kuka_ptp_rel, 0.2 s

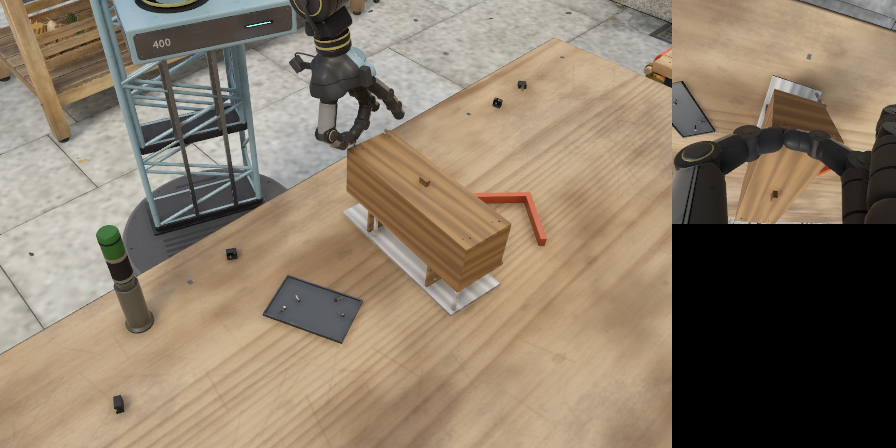R joints -1 22 22 132 -13 17 -86, 538 202 938, 15 13 -98, -49 87 5, 0, tips 0 -12 158, 30 111 168, 0 9 160, -30 107 170. Torso joints 506. Base. Camera 1377 -184 1638, -65 28 -71, 39 92 0

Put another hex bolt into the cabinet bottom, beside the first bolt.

PTP_REL {A1 -0.31, A2 0.21, A3 -0.22, A4 -0.07, A5 -0.16, A6 -0.17, A7 0.23}
